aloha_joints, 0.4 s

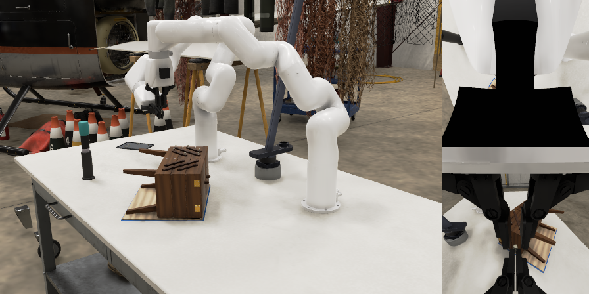R joints -12 -29 -23 156 47 90 47, 311 -270 249, 8 92 -38, 100 -9 0, 2. L joints 71 34 -8 57 4 89 149, 313 -245 305, 0 0 -100, -100 9 0, 12. Camera 1191 1366 635, -56 -78 -27, -81 58 -2
[1.232, 0.601, -0.134, 0.990, 0.074, 1.555, 2.604, 0.14, -0.217, -0.499, -0.405, 2.731, 0.816, 1.566, 0.824, 0.02]

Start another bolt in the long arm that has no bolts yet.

[1.236, 0.529, -0.138, 1.152, 0.068, 1.466, 2.594, 0.14, -0.217, -0.500, -0.404, 2.732, 0.816, 1.566, 0.824, 0.00]
